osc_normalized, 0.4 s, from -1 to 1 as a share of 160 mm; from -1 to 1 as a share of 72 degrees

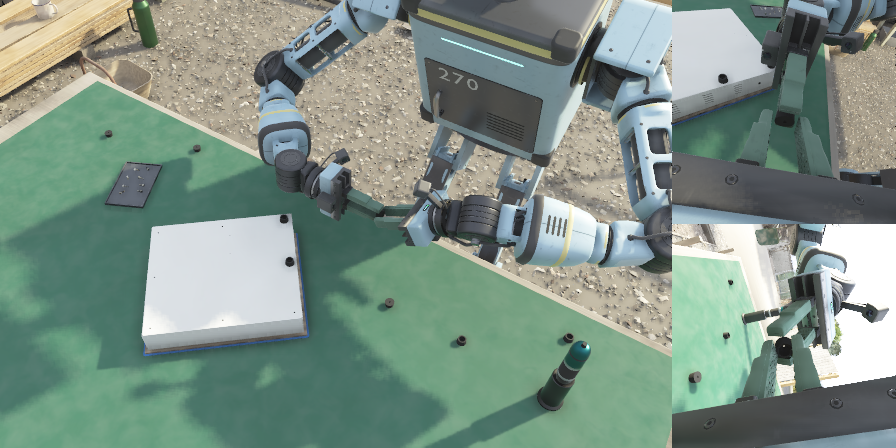R 437 -53 941, 0 100 0, -1 0 100, 17. L 438 -30 941, 1 -87 -50, -100 -1 0, 25. Base. Camera 1137 315 1819, -54 -36 -76, -55 83 0

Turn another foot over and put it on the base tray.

[0.007, -0.010, 0.000, 0.000, 0.000, 0.000, 1.00, 0.002, 0.009, 0.006, 0.000, 0.000, 0.000, 0.35, 0.000, 0.000, 0.000]
